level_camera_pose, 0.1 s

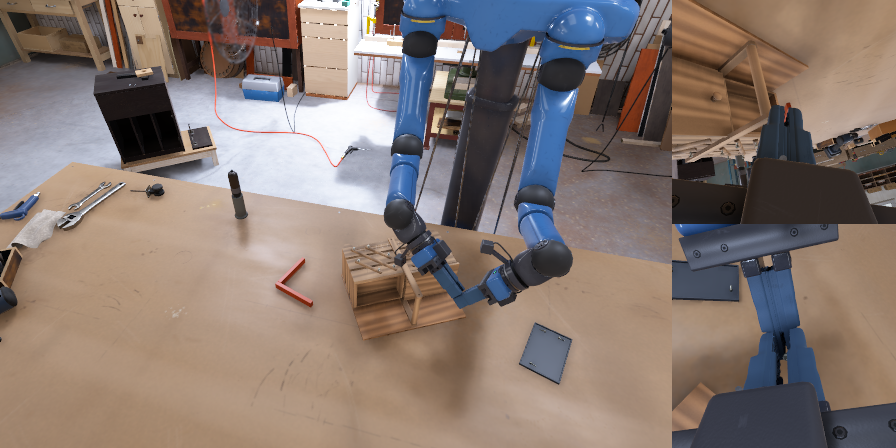R 275 755 609, 57 51 -64, -54 -35 -77, 10. L 288 773 591, -66 75 10, -53 -36 -77, 2. Base. Camera 948, -1 67 75, 100 1 0
R569689402557551436446465423010 L572693398434575510447464423002 B500500500

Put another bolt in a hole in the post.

R569689402557552436446465423000 L572693398434575510447464423000
